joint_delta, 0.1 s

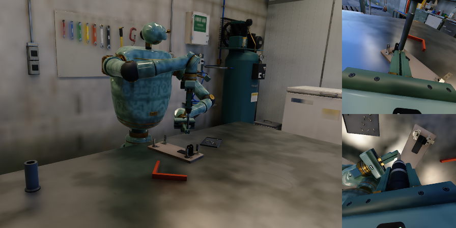R joints 96 19 -78 92 131 -126 72, 498 -53 233, 0 0 -100, 71 -70 0, 33. L joints 54 26 -93 108 -25 -59 -72, 489 -45 94, 81 -57 -17, -58 -82 0, 2. Torso joints 283. Base. Camera 1353 -945 447, -72 66 -21, 67 75 4

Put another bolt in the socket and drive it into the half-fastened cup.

R493502501505490505498467 L500500500500499500500498 B500500500
